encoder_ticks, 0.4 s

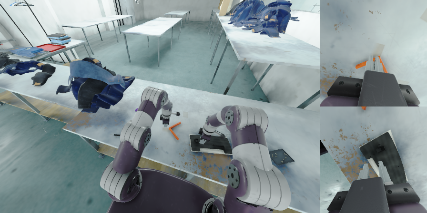R joints -6 31 30 90 0 29 -80, 462 -147 120, 0 0 -100, 100 -8 0, 30. L joints -7 54 1 91 0 33 110, 515 140 102, 0 0 -100, 97 22 0, 6. Torso joints 717. Base. Camera 21 31 835, 67 21 -71, 31 -95 0
1985,2403,2387,3069,2046,2378,1141,30,1973,2665,2063,3085,2048,2428,3295,6,717,0,0,2048

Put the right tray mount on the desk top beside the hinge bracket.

1988,2405,2386,3067,2053,2381,1131,30,1972,2665,2062,3086,2047,2428,3297,8,717,0,18,2048
